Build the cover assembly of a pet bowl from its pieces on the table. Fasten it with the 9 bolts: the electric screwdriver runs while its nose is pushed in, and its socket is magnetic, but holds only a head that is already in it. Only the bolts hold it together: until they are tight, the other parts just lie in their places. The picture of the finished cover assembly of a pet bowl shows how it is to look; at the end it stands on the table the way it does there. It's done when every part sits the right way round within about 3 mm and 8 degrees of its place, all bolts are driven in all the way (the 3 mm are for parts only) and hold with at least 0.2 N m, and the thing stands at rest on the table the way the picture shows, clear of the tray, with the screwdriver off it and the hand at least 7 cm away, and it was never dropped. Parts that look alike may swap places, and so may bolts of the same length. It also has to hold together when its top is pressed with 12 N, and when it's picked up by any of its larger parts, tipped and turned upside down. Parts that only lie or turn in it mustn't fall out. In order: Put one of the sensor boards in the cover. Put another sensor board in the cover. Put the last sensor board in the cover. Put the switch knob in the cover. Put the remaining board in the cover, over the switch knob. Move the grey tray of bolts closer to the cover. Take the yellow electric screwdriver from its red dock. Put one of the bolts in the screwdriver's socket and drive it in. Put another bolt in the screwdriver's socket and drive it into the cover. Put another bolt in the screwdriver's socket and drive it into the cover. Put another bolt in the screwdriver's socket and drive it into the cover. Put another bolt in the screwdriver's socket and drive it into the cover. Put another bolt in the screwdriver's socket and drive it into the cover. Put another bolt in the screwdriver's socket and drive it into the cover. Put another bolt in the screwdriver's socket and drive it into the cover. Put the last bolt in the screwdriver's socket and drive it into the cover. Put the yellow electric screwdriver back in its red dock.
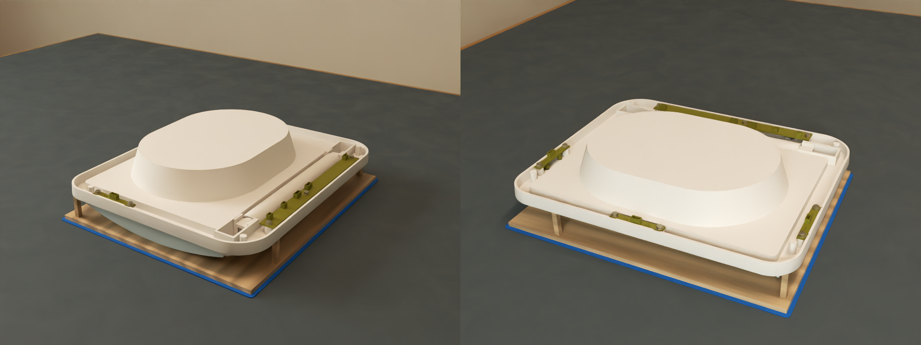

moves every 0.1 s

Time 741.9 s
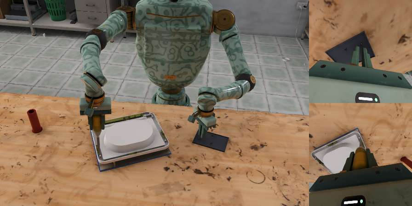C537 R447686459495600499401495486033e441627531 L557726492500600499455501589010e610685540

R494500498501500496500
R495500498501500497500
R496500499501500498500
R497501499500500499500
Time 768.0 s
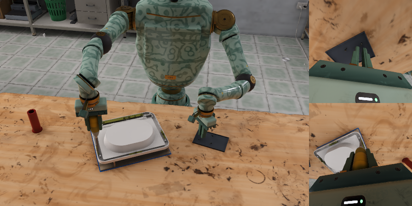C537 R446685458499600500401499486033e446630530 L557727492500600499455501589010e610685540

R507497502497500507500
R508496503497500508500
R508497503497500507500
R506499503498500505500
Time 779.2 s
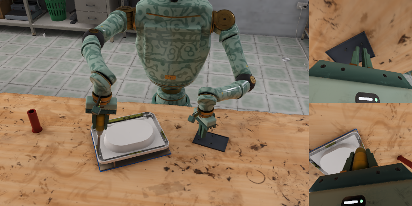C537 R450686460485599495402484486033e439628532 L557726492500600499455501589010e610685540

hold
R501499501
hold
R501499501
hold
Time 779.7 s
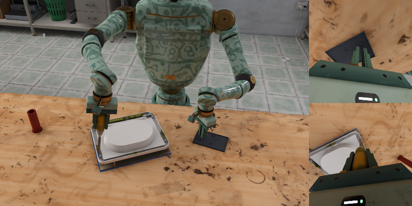C537 R451686460485599495402484486033e439627532 L557726492500600499455501589010e610685540

R502499501
hold
R501499501
hold
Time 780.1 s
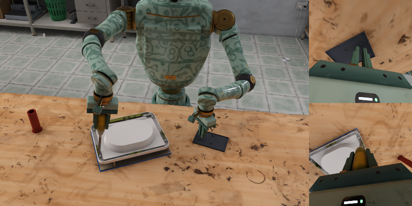C537 R451686461485599495402484486033e439627532 L557726492500600499455501589010e610685540

R499499501500500498500
R497498500500500497500
R495498499501500496500
R494498499502500496500
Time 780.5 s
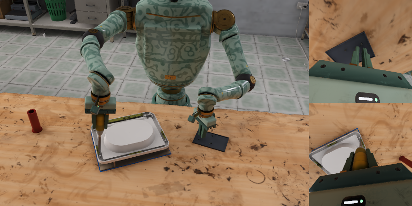C537 R450686460489599496402489486033e438628533 L557726492500600499455501589010e610685540

R494498499502500496500
R493498499501500496500
R493498499501500495500
R494499499501501496500
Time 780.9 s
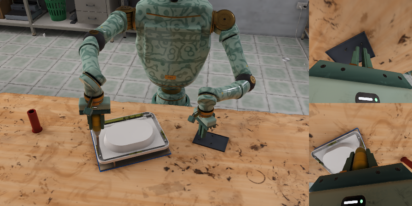C537 R447686460495600498401495486033e440629532 L557726492500600499455501589010e610685540

R496499498501500497500
R497500499501500498500
R498500499
hold
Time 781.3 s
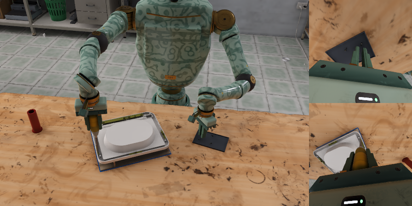C537 R445686459500600500401500486033e443630531 L557726492500600499455501589010e610685540

R499501500
R499501500
hold
hold
hold
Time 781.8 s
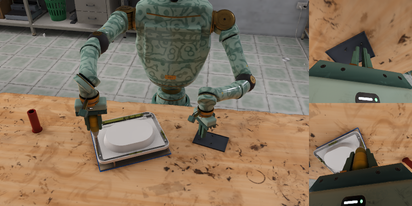C537 R445686459500600500401500486033e443630531 L557726492500600499455501589010e610685540

hold
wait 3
R500500500
R501500500499500502500
R503499501499500503500
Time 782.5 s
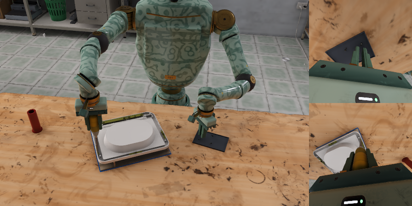C537 R446686459499600500401499486033e443630531 L557726492500600499455501589010e610685540

R504498501498500505500
R505497501498500505500
R505497501498500505500
R506496502498500505500
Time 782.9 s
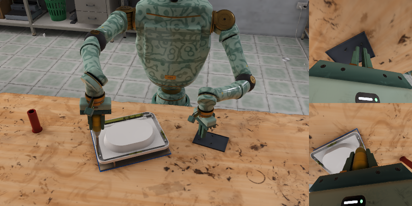C537 R448685459492600498401491487033e440629532 L557726492500600499455501589010e610685540

R507495502498500505500
R506496502498500503500
R504497501499500502500
R502498501500500502500
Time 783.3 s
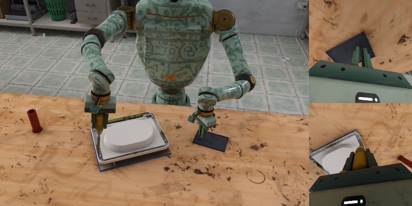C537 R450684460486599495402486487033e439627532 L557726492500600499455501589010e610685540

hold
hold
hold
hold
hold
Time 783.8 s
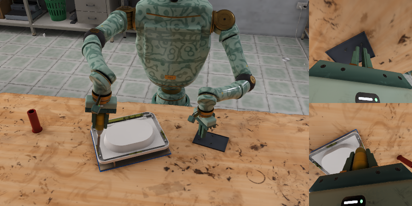C537 R450684460485599495402484487033e440627532 L557726492500600499455501589010e610685540

hold
hold
hold
hold
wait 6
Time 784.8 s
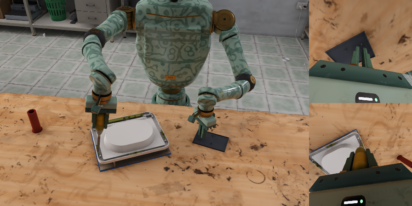C537 R450684460485599495402484487033e440627532 L557726492500600499455501589010e610685540

hold
hold
hold
hold
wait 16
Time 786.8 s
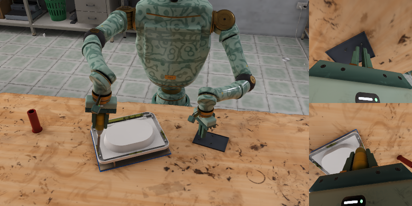C537 R450684460485599495402484487033e440627532 L557726492500600499455501589010e610685540

R499499500
R499500500
hold
R500500501
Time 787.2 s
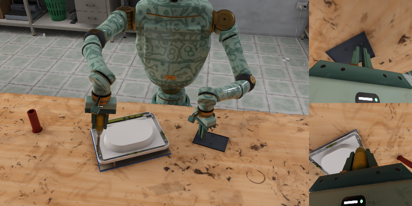C537 R450685459485599495402484487033e440628532 L557726492500600499455501589010e610685540

R500501501
R500501501
hold
R500499501
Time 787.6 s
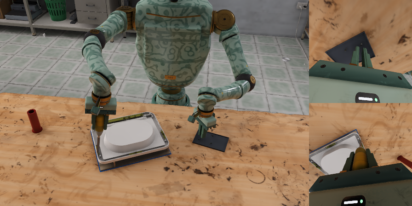C537 R450686459485599495402484487033e440628532 L557726492500600499455501589010e610685540

R500500501
hold
R500500501
R500498501
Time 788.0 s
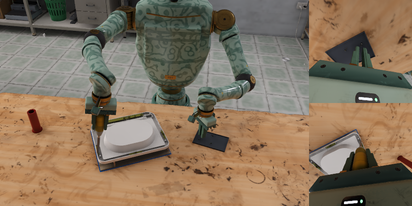C537 R450686460485599495402484487033e440628532 L557726492500600499455501589010e610685540

hold
hold
hold
hold
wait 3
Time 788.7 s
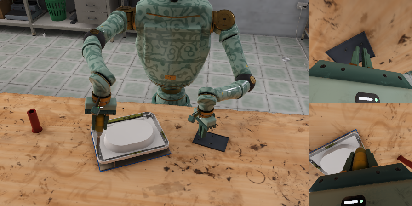C537 R450686460485599495402484487033e440628532 L557726492500600499455501589010e610685540

hold
R501499501
hold
R501500501
R501500501
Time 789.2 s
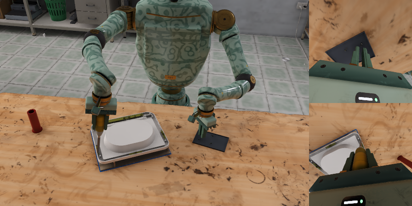C537 R450686460485599495402484487033e440628532 L557726492500600499455501589010e610685540

hold
R501500501
R501500501
R501499502
